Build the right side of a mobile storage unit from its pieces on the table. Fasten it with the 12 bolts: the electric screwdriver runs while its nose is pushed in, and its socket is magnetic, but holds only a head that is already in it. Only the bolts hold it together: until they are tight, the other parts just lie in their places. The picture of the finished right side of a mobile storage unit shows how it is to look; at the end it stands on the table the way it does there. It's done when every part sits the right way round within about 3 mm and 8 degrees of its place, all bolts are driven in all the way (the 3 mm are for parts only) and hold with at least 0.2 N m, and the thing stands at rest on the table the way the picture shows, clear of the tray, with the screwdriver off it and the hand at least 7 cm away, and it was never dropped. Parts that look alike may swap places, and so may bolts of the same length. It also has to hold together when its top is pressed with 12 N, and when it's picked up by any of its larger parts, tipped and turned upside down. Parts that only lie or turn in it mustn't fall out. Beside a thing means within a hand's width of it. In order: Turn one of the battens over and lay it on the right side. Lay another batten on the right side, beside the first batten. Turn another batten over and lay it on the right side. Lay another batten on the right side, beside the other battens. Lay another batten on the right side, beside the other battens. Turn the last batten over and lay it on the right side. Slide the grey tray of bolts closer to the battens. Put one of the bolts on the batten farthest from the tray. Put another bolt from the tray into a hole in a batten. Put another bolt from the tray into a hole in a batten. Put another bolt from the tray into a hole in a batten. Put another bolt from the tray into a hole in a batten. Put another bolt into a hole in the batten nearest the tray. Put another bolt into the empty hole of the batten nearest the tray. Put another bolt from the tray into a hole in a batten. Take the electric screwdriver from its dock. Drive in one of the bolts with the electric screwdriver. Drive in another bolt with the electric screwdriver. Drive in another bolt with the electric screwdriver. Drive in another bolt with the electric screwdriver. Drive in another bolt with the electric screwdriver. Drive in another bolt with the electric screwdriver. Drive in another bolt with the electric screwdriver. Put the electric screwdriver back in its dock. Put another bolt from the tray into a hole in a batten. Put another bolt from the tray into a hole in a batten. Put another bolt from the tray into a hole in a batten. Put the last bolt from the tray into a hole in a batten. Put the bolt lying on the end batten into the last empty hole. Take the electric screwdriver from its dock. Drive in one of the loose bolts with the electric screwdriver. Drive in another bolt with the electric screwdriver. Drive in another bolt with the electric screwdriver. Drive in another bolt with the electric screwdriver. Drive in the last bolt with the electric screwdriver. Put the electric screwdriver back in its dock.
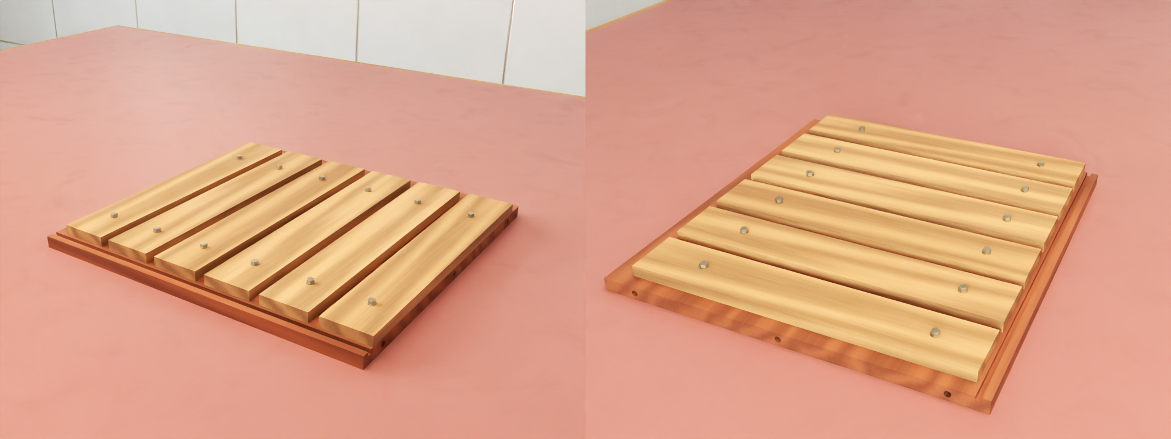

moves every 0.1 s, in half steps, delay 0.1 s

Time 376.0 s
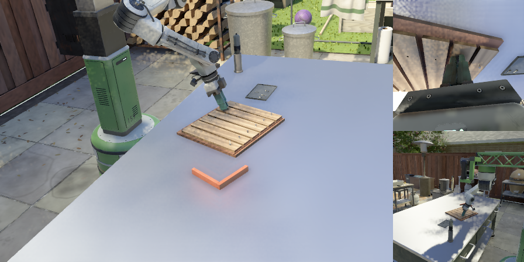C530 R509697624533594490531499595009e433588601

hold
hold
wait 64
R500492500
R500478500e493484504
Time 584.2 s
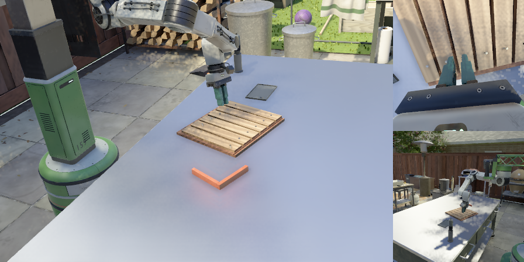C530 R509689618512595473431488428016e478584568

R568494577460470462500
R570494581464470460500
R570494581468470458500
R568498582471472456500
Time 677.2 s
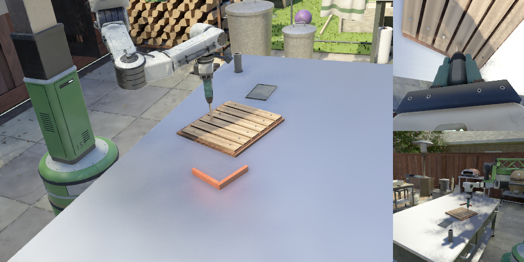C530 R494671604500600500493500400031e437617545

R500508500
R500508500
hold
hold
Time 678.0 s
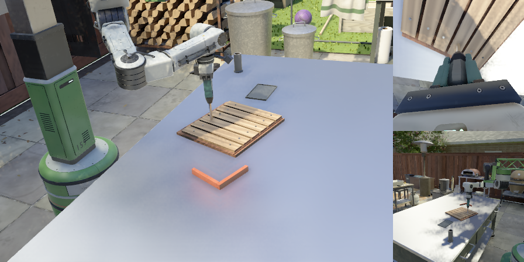C530 R494671604500600500493500400031e437617545

hold
R500508500
hold
hold
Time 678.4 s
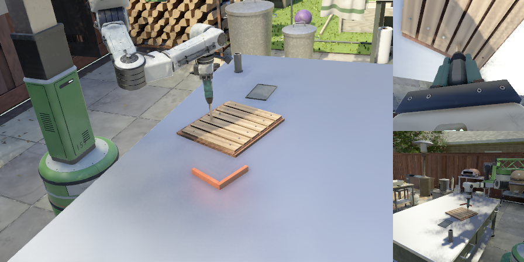C530 R494671604500600500493500400031e437617545

hold
R501508502
hold
hold
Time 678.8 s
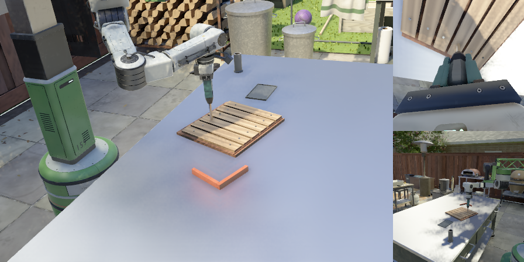C530 R494671604499600500493500400031e437617545

R498508501
hold
hold
R500508500
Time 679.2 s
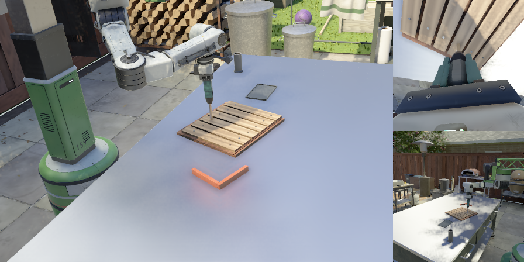C530 R494671604500600500493500400031e437618545

hold
hold
hold
hold
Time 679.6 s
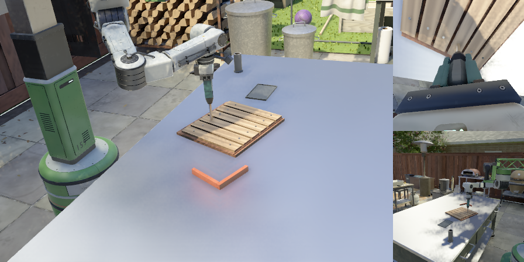C530 R494671604500600500494500400031e437618545

hold
hold
hold
R500494500
R500474500
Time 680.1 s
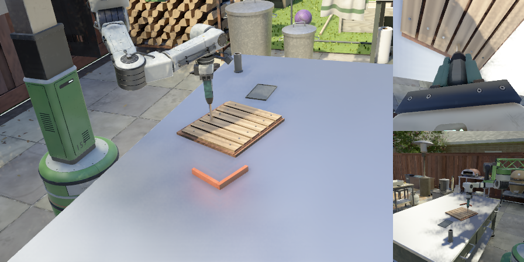C530 R494671604500600500493500400031e437618545

R500468500
R500468500e504490500
R512480514
R527492531
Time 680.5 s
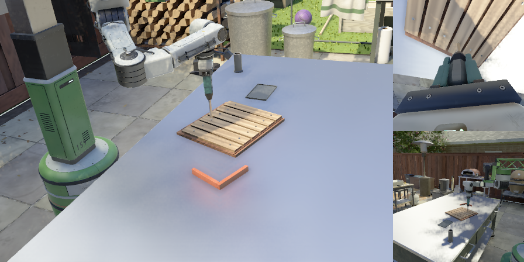C530 R494666604500600500493500400031e437615544

R536500540
R538504539
R528508528
R515512517
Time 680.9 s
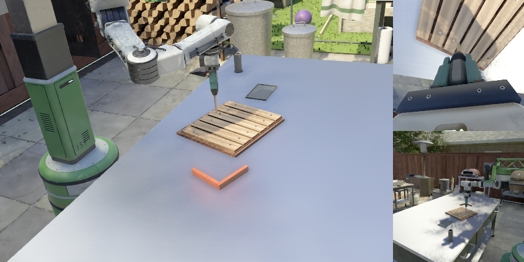C530 R501666611499600500493500400031e448615548

R506508508
R502504504
hold
hold
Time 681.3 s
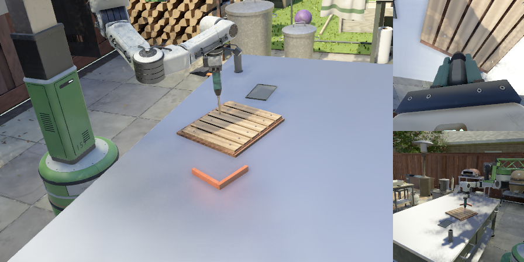C530 R503668614500600500493500400031e451616550

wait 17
R500500500
R500502500
R500502500
R498502501
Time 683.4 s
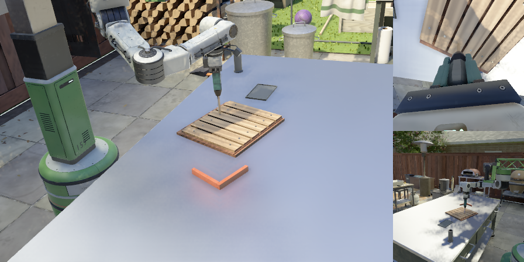C530 R503668614500600500493500400031e451616550

hold
R498504501
R498506501
R498508501
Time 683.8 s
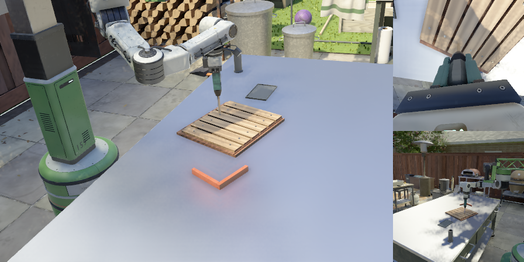C530 R503668614500600500493500400031e451616550

R498510501
R500512500
R498512501
R498512501
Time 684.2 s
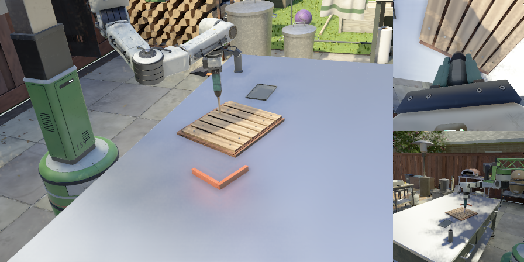C530 R503669614500600500493500400031e450617550

hold
hold
hold
hold
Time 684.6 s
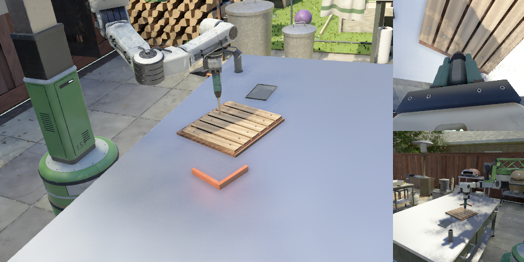C530 R503670614500600500493500400031e451617550

hold
R500508500
hold
hold
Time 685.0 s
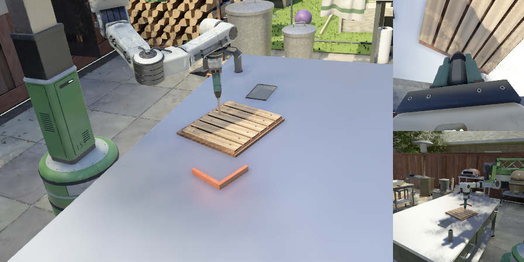C530 R503670614500600500493500400031e451617550

R498508501
hold
hold
R500508500
